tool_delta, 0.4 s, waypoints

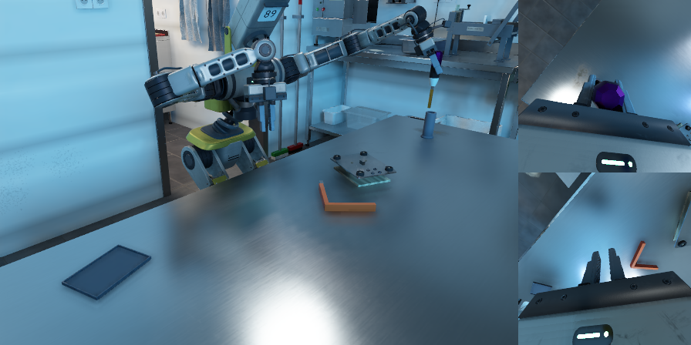R 22 349 1122, 6 98 -17, 94 0 33, 16. L 654 258 1525, 48 86 -16, -33 0 -95, 32. Base. Camera 521, 0 40 92, 100 0 0

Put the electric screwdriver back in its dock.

R500500500 L507490509502501497490 B500500500
